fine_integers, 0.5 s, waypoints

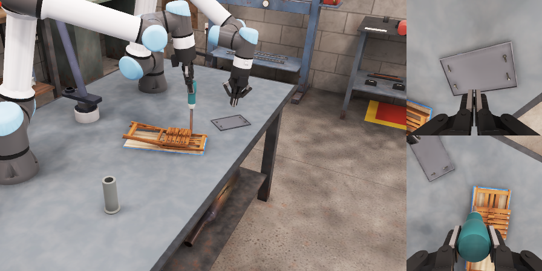R 468 70 230, 14 9 -99, 43 -90 -1, 34. L 565 277 107, -9 -13 -99, 80 58 -15, 2. Camera 1077 -1068 772, -38 78 -51, 89 45 3
46781,6982,23041,-30032,-6832,-2480,3379,56457,27747,10664,-14000,-27726,2402,176

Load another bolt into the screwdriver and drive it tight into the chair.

46768,6969,22695,-30031,-6823,-2479,0,57508,20435,13593,-21501,-26369,6580,0
